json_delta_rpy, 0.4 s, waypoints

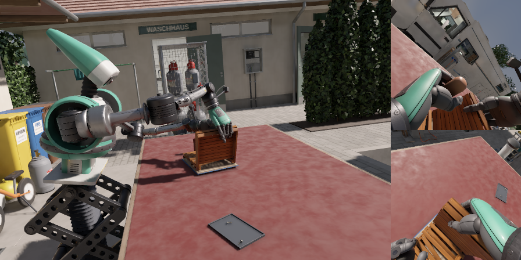R 628 19 171, 4 37 -93, 42 -85 -32, 0, tips 23 43 125, 20 66 123, 4 51 125, -12 55 121, -28 103 103. L 640 114 199, 23 -97 0, -97 -23 0, 16, tips 15 -32 124, 21 -63 126, 4 -63 125, -13 -63 121, -27 -66 109. Base. Camera 358 -1144 481, 12 97 -22, 99 -14 -9

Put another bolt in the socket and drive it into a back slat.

{"right": {"position": {"x": 0.9, "y": -0.6, "z": -3.0}, "rotation": {"roll": -3.2, "pitch": -0.7, "yaw": -0.5}, "thumb": {"thumb_x": -0.7, "thumb_y": 44.6, "thumb_z": -28.3}, "index": {"index_x": 0.9, "index_y": -10.7, "index_z": -2.3}, "middle": {"middle_x": 1.5, "middle_y": -15.4, "middle_z": -7.8}, "ring": {"ring_x": -0.1, "ring_y": -1.3, "ring_z": -0.2}, "little": {"little_x": 0.1, "little_y": 0.5, "little_z": 0.0}}, "left": {"position": {"x": 0.1, "y": 0.5, "z": -0.6}, "rotation": {"roll": 0.0, "pitch": 0.2, "yaw": 0.1}, "thumb": {"thumb_x": 0.3, "thumb_y": 0.1, "thumb_z": -0.1}, "index": {"index_x": 0.0, "index_y": 0.2, "index_z": -0.7}, "middle": {"middle_x": 0.0, "middle_y": -0.2, "middle_z": 0.1}, "little": {"little_x": -0.3, "little_y": 1.0, "little_z": -0.1}}, "base": {"forward": -0.1, "left": 0.0, "turn_left": 0.0}}
